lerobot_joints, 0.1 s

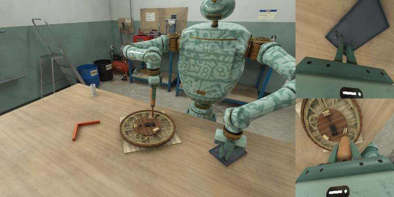R joints 90 46 -81 114 125 -117 -22, 450 -194 187, 0 0 -100, -78 -63 0, 34. L joints 89 36 -108 86 -119 78 -143, 524 206 21, 0 -1 -100, -9 100 -1, 12. Torso joints 287. Base. Camera 1099 160 578, -75 -45 -49, -51 86 -1
{"right_j1.pos": 90.4, "right_j2.pos": 46.4, "right_j3.pos": -80.9, "right_j4.pos": 114.4, "right_j5.pos": 124.7, "right_j6.pos": -116.8, "right_j7.pos": -22.2, "right_grip.pos": 31, "left_j1.pos": 89.3, "left_j2.pos": 35.5, "left_j3.pos": -107.6, "left_j4.pos": 86.0, "left_j5.pos": -119.0, "left_j6.pos": 78.0, "left_j7.pos": -143.5, "left_grip.pos": 11, "t1.pos": 286.7, "forward.pos": 0.0, "left.pos": 0.0, "turn_left.pos": 0.0}

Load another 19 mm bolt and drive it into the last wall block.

{"right_j1.pos": 89.9, "right_j2.pos": 46.3, "right_j3.pos": -81.0, "right_j4.pos": 114.2, "right_j5.pos": 124.5, "right_j6.pos": -116.6, "right_j7.pos": -22.4, "right_grip.pos": 22, "left_j1.pos": 88.7, "left_j2.pos": 35.2, "left_j3.pos": -107.7, "left_j4.pos": 85.3, "left_j5.pos": -119.0, "left_j6.pos": 77.4, "left_j7.pos": -143.5, "left_grip.pos": 11, "t1.pos": 286.4, "forward.pos": 0.0, "left.pos": 0.1, "turn_left.pos": 0.0}
